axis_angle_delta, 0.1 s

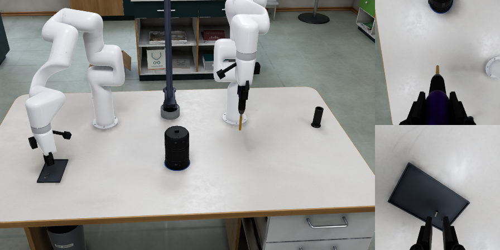R 446 -512 85, 0 0 -100, 86 51 0, 16. L 400 284 350, 0 0 -100, -100 -5 0, 35. Camera 1772 -24 1119, -83 5 -56, 6 100 0

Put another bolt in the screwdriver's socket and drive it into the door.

right position: 0.0 -0.3 -0.1; rotation: -0.29 0.33 -0.90 0.1
left position: 0.0 0.0 0.1; rotation: 0.75 -0.65 0.09 0.1; gripper: 0.0
